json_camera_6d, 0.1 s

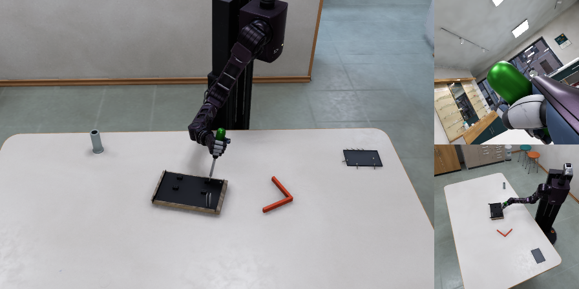R 55 7 1692, 94 25 -24, -31 27 -91, 0, tips 30 55 86, 17 31 59, 5 29 59, -8 25 55, -18 25 53. Base. Camera 1328, 1 -75 -66
{"arm": {"position": [0.055, 0.007, 1.692], "rotation": [0.167, -0.930, -0.329, -0.309, 0.267, -0.913], "gripper": 0.000, "thumb": [0.030, 0.055, 0.086], "index": [0.017, 0.031, 0.059], "middle": [0.005, 0.029, 0.059], "ring": [-0.008, 0.025, 0.055], "little": [-0.018, 0.025, 0.053]}, "base": [0.000, 0.000, 0.000]}

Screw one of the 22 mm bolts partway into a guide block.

{"arm": {"position": [0.055, 0.006, 1.692], "rotation": [0.171, -0.929, -0.329, -0.308, 0.267, -0.913], "gripper": 0.000, "thumb": [0.028, 0.061, 0.081], "index": [0.018, 0.039, 0.044], "middle": [0.005, 0.038, 0.047], "ring": [-0.009, 0.036, 0.046], "little": [-0.018, 0.034, 0.039]}, "base": [0.000, 0.000, 0.001]}
